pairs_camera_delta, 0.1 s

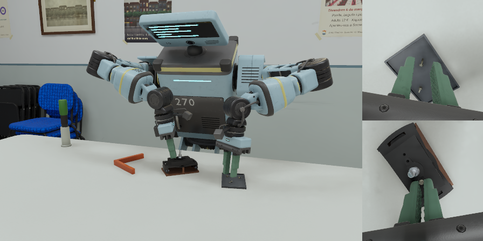R -29 121 1053, 21 96 19, -4 21 -98, 6. L 158 166 946, -8 99 15, -56 -17 81, 24. Base. Camera 397, 0 -98 -20

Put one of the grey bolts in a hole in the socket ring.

R: position x=+0 y=+3 z=+1 grip=-3 | base forward=+0 left=+0 turn_left=+0.0
